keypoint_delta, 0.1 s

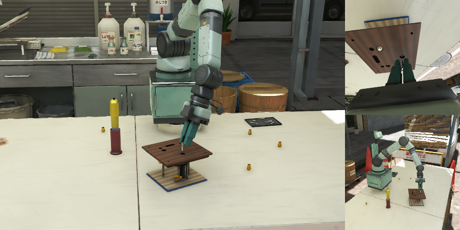R 48 558 1330, -32 92 -24, 59 0 -81, 11. Camera 707, 0 33 94, 100 -1 0

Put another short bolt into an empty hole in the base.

R500503500506499491494499509
